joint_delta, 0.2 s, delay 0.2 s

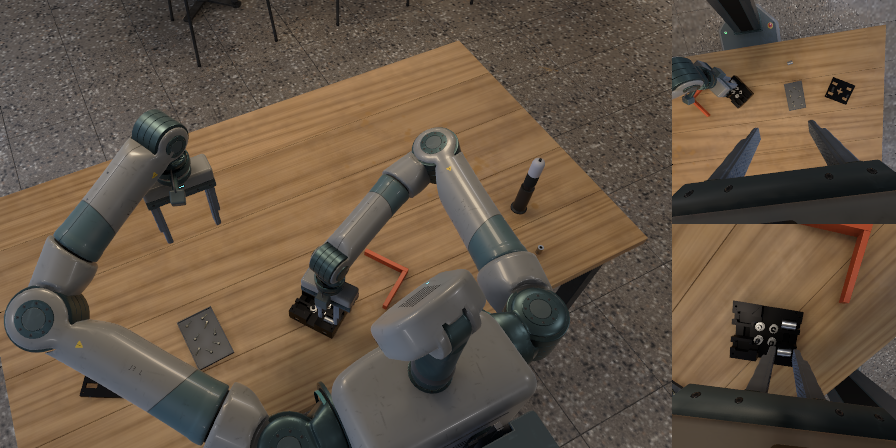R joints 89 14 -110 123 77 -74 -14, 412 0 63, 1 0 -100, -81 -59 -1, 31. L joints 109 42 -77 101 -69 112 -115, 551 238 432, -2 0 -100, -1 100 0, 89. Torso joints 686. Base. Camera -162 278 1403, 50 -26 -83, -45 -90 1

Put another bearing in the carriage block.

R555599502556541503355500 L484578397618530399534453 T501 B500500500
